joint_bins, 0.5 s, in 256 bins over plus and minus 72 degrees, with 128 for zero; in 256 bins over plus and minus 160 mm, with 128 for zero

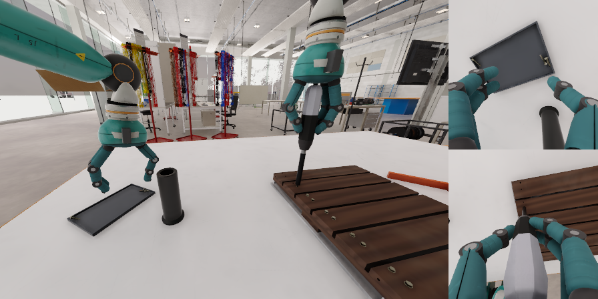R joints 112 69 -88 102 -78 80 -35, 504 -210 191, 2 -1 -100, 0 -100 1, 19, tips 0 -18 144, 12 16 145, -12 20 145. L joints 102 54 -93 86 -86 78 -3, 529 203 61, -7 12 -99, 55 -82 -14, 70, tips 0 44 144, 12 -43 145, -12 -43 146. Torso joints 437. Base. Head -4 20. Camera 196 -7 255, 94 -7 -34, -8 -100 0

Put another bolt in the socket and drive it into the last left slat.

128 128 128 129 128 128 128 8 128 127 128 128 128 128 128 128 128 128 128 128 128 128 128 128 142 128 128 128 128 128 128 128 128 128 128 128 128 128 128 128
